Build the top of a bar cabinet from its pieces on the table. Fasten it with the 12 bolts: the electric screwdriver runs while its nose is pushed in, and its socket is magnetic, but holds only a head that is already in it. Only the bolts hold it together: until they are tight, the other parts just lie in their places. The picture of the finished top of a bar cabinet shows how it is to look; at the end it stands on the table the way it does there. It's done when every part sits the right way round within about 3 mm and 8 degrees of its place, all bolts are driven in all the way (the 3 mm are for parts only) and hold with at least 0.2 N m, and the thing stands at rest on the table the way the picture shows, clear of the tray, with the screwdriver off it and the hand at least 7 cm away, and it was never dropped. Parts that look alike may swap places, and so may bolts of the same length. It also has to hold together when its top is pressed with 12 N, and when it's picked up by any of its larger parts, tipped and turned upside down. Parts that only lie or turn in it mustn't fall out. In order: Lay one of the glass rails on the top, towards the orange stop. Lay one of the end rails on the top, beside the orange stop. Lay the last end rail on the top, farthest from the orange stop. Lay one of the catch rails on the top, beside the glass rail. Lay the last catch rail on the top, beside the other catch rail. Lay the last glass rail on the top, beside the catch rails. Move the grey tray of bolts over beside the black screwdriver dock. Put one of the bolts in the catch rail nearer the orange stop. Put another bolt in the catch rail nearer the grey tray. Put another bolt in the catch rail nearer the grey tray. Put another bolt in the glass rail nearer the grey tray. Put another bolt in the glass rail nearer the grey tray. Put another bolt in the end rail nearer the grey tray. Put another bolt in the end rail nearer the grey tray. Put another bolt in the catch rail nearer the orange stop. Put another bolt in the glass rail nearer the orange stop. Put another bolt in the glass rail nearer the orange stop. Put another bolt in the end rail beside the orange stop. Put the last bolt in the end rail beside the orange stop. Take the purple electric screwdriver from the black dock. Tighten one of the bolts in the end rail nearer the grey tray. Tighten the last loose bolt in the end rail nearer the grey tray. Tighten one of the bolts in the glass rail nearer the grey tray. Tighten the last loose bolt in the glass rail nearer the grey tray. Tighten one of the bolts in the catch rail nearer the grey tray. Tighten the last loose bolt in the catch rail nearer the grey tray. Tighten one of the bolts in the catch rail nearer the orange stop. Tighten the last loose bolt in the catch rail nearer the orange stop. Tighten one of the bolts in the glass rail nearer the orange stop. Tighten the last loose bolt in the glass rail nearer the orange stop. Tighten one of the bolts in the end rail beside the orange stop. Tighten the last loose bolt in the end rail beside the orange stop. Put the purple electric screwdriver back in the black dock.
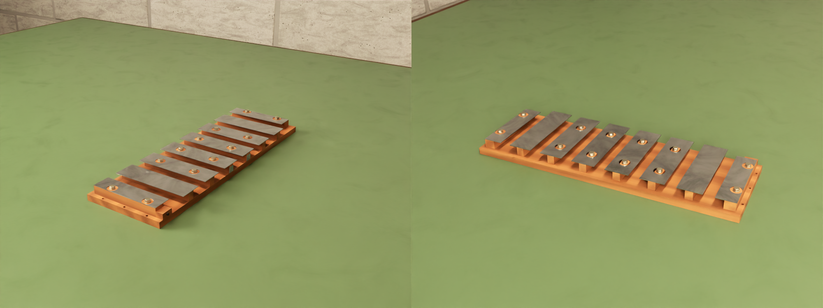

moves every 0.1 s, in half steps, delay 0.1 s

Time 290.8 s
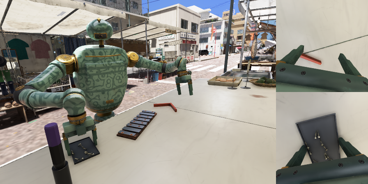C514 R435590382500600499583500556096e367535409 L575567487512598483539480410105e556528566

hold
hold
hold
hold
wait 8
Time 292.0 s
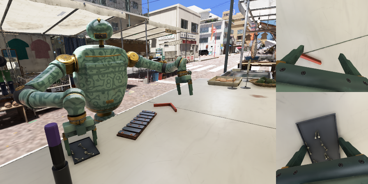C514 R435590382500600499583500556096e367535409 L575567487512598483539480410105e556528566

hold
hold
hold
hold
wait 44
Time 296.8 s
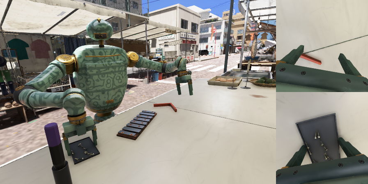C514 R435590382500600499583500556096e367535409 L575567487512598483539480410105e556528566

hold
hold
hold
hold
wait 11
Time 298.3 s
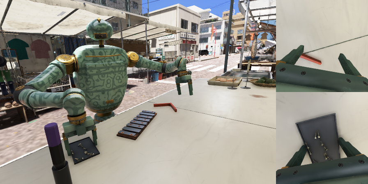C514 R435590382500600499583500556096e367535409 L575567487512598483539480410105e556528566

hold
hold
hold
hold
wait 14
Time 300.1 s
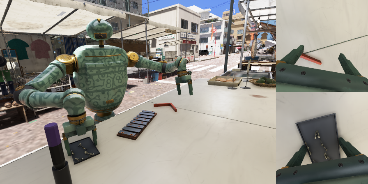C514 R435590382500600499583500556096e367535409 L575567487512598483539480410105e556528566

hold
hold
hold
hold
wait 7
